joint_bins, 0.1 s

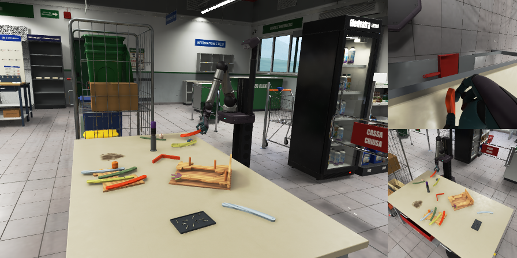R joints -31 31 -11 131 -59 -15 -52, 431 139 54, 72 -19 -67, -35 73 -59, 12, tips 16 28 107, 17 65 108, 6 45 63, -10 43 56, -22 42 51. Torso joints 640. Base. Camera 1323 2169 573, -38 -90 -22, -92 38 3

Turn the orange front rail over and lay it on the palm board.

132 127 142 124 125 154 132 0 128 128 128 128 128 128 128 128 128 128 128 128 128 128 128 128 128 128 128
